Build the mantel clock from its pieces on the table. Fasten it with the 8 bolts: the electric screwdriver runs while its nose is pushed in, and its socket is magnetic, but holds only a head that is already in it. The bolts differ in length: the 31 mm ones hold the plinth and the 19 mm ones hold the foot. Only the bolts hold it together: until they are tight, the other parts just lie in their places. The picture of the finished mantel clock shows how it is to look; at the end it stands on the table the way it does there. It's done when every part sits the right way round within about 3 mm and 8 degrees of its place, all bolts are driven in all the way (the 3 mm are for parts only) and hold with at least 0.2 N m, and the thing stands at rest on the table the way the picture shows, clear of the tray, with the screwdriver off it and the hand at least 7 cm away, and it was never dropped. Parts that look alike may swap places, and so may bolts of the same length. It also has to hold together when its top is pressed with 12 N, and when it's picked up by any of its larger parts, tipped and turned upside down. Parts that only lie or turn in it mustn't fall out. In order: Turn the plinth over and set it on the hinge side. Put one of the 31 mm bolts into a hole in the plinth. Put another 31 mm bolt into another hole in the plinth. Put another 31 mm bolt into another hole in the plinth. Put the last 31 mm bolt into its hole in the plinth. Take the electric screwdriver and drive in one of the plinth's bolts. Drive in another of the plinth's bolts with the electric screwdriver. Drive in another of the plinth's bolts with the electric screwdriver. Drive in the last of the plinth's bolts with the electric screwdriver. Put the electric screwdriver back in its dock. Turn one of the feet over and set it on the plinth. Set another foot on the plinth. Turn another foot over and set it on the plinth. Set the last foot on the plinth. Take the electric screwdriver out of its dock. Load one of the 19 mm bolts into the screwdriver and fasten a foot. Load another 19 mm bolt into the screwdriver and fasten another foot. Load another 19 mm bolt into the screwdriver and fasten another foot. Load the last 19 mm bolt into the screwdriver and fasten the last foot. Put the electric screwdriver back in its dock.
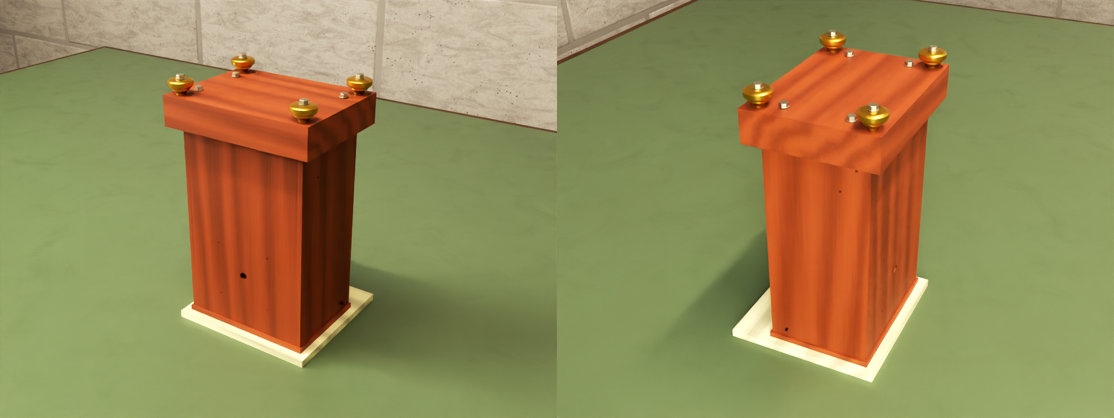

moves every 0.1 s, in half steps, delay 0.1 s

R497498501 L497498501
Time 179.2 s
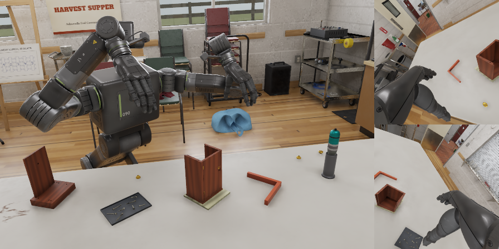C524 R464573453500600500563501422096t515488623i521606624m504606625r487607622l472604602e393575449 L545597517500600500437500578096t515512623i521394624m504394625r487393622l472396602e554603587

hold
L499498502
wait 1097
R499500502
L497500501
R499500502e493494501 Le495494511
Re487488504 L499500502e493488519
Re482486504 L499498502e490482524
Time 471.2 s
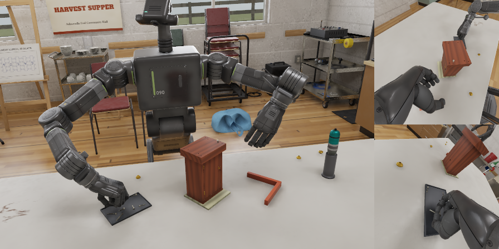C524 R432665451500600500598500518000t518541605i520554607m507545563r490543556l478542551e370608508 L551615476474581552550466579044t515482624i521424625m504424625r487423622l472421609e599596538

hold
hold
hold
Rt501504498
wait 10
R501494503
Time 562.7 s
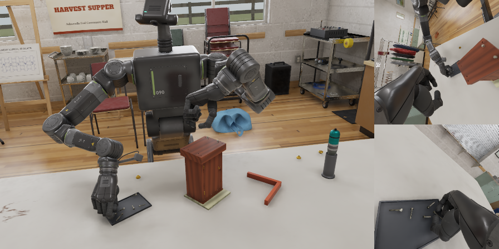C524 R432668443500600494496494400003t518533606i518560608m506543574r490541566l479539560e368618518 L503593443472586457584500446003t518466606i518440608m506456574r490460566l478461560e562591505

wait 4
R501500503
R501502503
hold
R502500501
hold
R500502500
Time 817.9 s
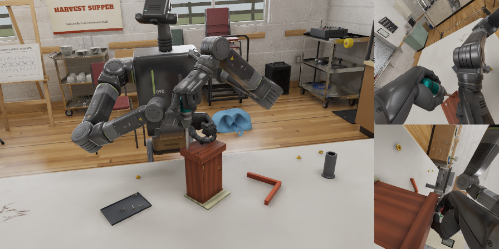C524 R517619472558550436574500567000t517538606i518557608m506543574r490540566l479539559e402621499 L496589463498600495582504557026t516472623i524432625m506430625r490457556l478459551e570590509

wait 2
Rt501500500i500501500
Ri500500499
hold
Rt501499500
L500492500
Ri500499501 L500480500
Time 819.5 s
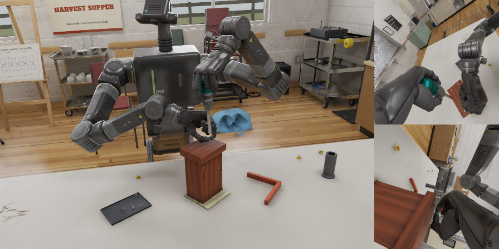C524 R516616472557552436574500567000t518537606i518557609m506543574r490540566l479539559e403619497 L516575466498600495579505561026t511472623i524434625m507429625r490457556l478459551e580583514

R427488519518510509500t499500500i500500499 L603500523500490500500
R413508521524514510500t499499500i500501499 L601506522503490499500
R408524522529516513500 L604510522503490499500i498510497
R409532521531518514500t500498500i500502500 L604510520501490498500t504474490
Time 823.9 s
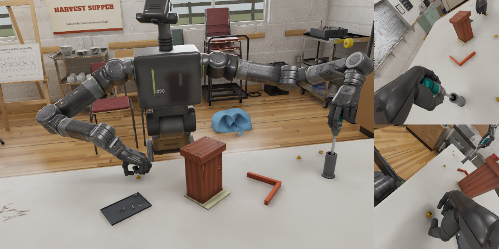C524 R445663495499600501599501513016t518525606i517569608m506543574r490540566l479539559e357613529 L628615487496600498568505574025t516472624i524433625m506430625r490457556l478459551e610592564

L496550503e501510516
L497550501
L499546502
L497538501
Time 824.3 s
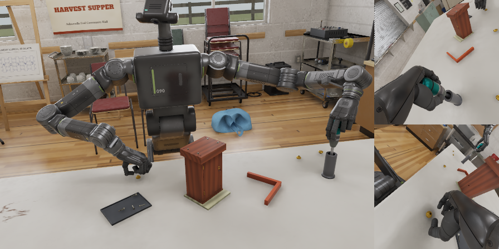C524 R445663495499600501599501513016t518525606i517569608m506543574r490540566l479539559e357613529 L628627487496600498568504574025t516472624i524433625m506430625r490457556l478459551e610595567

L497522501
L497510501t501474490
L499502502
hold
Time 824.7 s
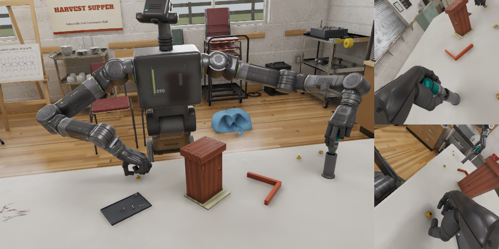C524 R445663495499600501599501513016t518525606i517569608m506543574r490540566l479539559e357613529 L628632487496600498568504574025t516472624i524433625m506430625r490457556l478459551e609597568

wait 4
L498498499
L498504499
L497506501
L497506501
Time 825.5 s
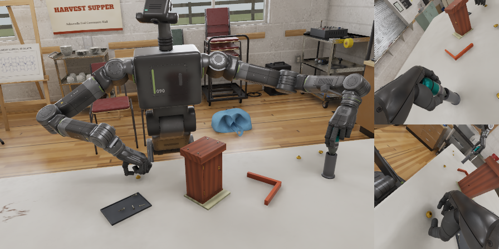C524 R445663495499600501599501513016t518525606i517569608m506543574r490540566l479539559e357613529 L628633487496600498568504574025t516472624i524433625m506430625r490457556l478459551e609597567

L497504501
L497504501
L497502501
hold
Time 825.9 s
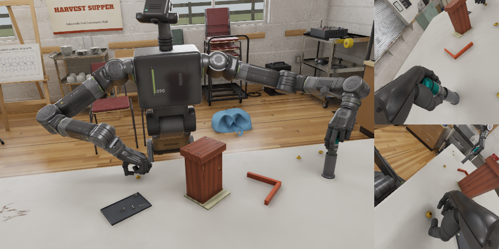C524 R445663495499600501599501513016t518525606i517569608m506543574r490540566l479539559e357613529 L628635487496600498568504574025t516472624i524433625m506430625r490457556l478459551e609598568

L498496499
hold
hold
L498498499t500485496i499506499m500509497
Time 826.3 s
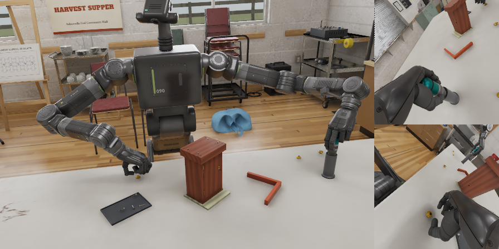C524 R445663495499600501599501513016t518525606i517569608m506543574r490540566l479539559e357613529 L628636487496600498568504574025t516472624i524433625m506430625r490457556l478459551e609598567

Lt500499500i500501500m500501500
Lt500501500i500499500m500499500
R498500499 Lt500501500i500498500m500498500
Lt499501500i500498500m500498500
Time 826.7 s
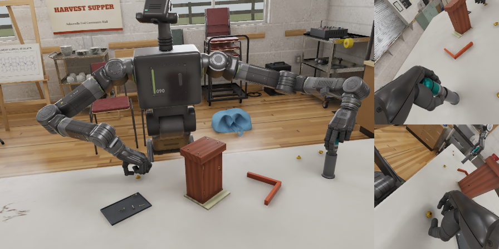C524 R445663495499600501599501513016t518525606i517569608m506543574r490540566l479539559e357613529 L628636487496600498568504574029t517474624i524431625m506429625r490457556l478459551e609598567

Lt499502500i500497500m500498500
Lt499510500i500492500m500493500r500501502l500501502
Lt498516500i500488500m500488500r500502506l501502505
Lt499512500m500491500r500501505l500501504
Lt499506500m500496500r500501503
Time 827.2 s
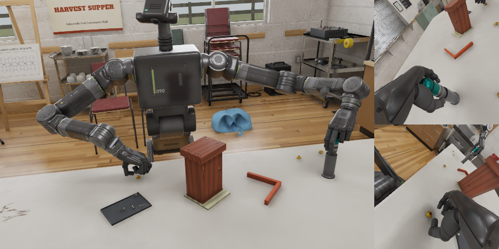C524 R445663495499600501599501513016t518525606i517569608m506543574r490540566l479539559e357613529 L628636487496600498568504574046t516483624i524423625m506421625r490458558l478460553e609598567

Lr500500502l500500502
Lr500500502
Lr500500502
Lr500500502l500500502
Lr500500502
Lr500500502
Lr500501502l501501501
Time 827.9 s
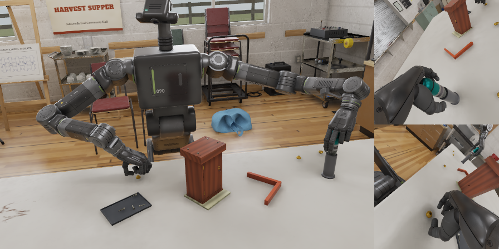C524 R445663495499600501599501513016t518525606i517569608m506543574r490540566l479539559e357613529 L628636487496600498568504574057t515489624i524418625m506417625r490459565l478461559e609598567

Ll501501501
L497492501
L497486501
L499468502
L499448502
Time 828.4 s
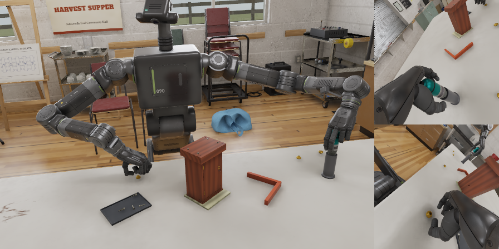C524 R445663495499600501599501513016t518525606i517569608m506543574r490540566l479539559e357613529 L628634487496600498568504574057t515489624i524418625m506417625r490460566l479461559e609598567

L497430501
L496424500
L497428501
L498440499
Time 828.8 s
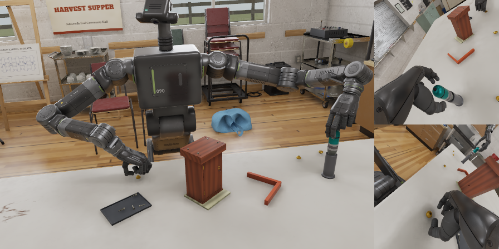C524 R445663495499600501599501513016t518525606i517569608m506543574r490540566l479539559e357613529 L628620487496600498568504574057t515489624i524418625m506417625r490460566l479461559e610594566

L498458499
L497476501
L497488501
hold
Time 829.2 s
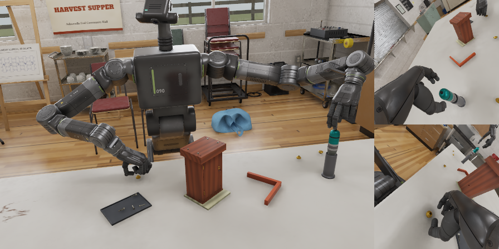C524 R445663495499600501599501513016t518525606i517569608m506543574r490540566l479539559e357613529 L628612487496600498567504574057t515489624i524418625m506417625r490460566l479461559e610591563

hold
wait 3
Lt500503501i498496501m500506498
Lt500510501i496488501m499524487
Lt500517500i495484500m499536468
